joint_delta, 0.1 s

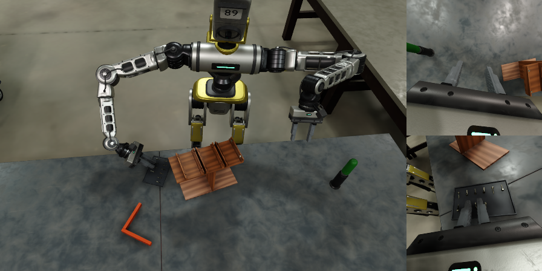R joints 66 72 -107 81 -21 56 -119, 385 -309 791, 9 81 -58, 99 -11 0, 13. L joints 134 74 -116 127 -90 81 52, 408 291 1063, 42 0 -91, 0 -100 0, 50. Torso joints 395. Base. Camera 1067 -77 1880, -62 0 -78, -4 100 3

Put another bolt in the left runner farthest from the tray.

R486495502495511487490500 B500500500
